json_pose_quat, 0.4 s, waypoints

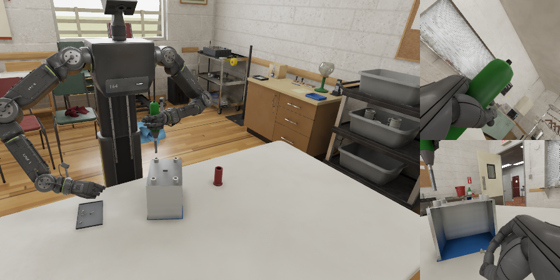R 362 -206 103, -20 79 -58, 86 43 29, 0, tips 15 34 89, 16 44 91, 6 38 53, -9 36 47, -18 35 42. L 363 -19 376, 7 -99 11, -97 -10 -23, 0, tips 14 -45 102, 17 -65 105, 4 -38 104, -10 -50 102, -23 -51 91. Base. Camera 1340 -369 791, -74 51 -44, 54 84 5
{"right": {"position": [0.362, -0.206, 0.103], "rotation": [0.304, -0.410, -0.789, -0.342], "gripper": 0.000, "thumb": [0.015, 0.034, 0.089], "index": [0.016, 0.044, 0.091], "middle": [0.006, 0.038, 0.053], "ring": [-0.009, 0.036, 0.047], "little": [-0.018, 0.035, 0.042]}, "left": {"position": [0.363, -0.019, 0.376], "rotation": [0.441, 0.434, -0.508, 0.600], "gripper": 0.000, "thumb": [0.014, -0.045, 0.102], "index": [0.017, -0.065, 0.105], "middle": [0.004, -0.038, 0.104], "ring": [-0.010, -0.050, 0.102], "little": [-0.023, -0.051, 0.091]}, "base": [0.000, 0.000, 0.000]}

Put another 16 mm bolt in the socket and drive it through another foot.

{"right": {"position": [0.372, -0.195, 0.124], "rotation": [0.379, -0.502, -0.667, -0.400], "thumb": [0.016, 0.039, 0.088], "index": [0.017, 0.041, 0.088], "middle": [0.005, 0.038, 0.053], "little": [-0.018, 0.034, 0.043]}, "left": {"position": [0.366, -0.041, 0.387], "rotation": [0.452, 0.419, -0.503, 0.606], "thumb": [0.013, -0.071, 0.087], "index": [0.017, -0.057, 0.105], "middle": [0.005, -0.026, 0.098], "little": [-0.023, -0.050, 0.091]}}
